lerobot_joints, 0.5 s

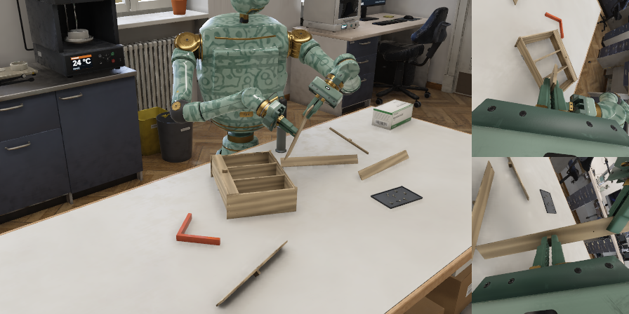R joints 57 13 -62 101 42 -60 153, 558 104 181, 59 66 -46, 56 9 83, 7. L joints 72 28 -36 78 114 -100 35, 631 127 273, 23 -68 -69, -58 -67 46, 4. Torso joints 281. Base. Camera 2175 -360 834, -90 14 -41, 15 99 0
{"right_j1.pos": 57.1, "right_j2.pos": 13.0, "right_j3.pos": -61.6, "right_j4.pos": 100.8, "right_j5.pos": 41.5, "right_j6.pos": -60.5, "right_j7.pos": 153.2, "right_grip.pos": 6, "left_j1.pos": 72.2, "left_j2.pos": 27.7, "left_j3.pos": -35.8, "left_j4.pos": 78.4, "left_j5.pos": 113.5, "left_j6.pos": -100.3, "left_j7.pos": 34.6, "left_grip.pos": 4, "t1.pos": 280.8, "forward.pos": 0.0, "left.pos": 0.0, "turn_left.pos": 0.0}

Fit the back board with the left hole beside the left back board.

{"right_j1.pos": 57.1, "right_j2.pos": 13.0, "right_j3.pos": -61.6, "right_j4.pos": 100.8, "right_j5.pos": 41.5, "right_j6.pos": -60.5, "right_j7.pos": 153.2, "right_grip.pos": 0, "left_j1.pos": 72.2, "left_j2.pos": 27.9, "left_j3.pos": -35.8, "left_j4.pos": 78.7, "left_j5.pos": 113.7, "left_j6.pos": -100.4, "left_j7.pos": 34.8, "left_grip.pos": 24, "t1.pos": 280.8, "forward.pos": 0.0, "left.pos": 0.0, "turn_left.pos": 0.0}
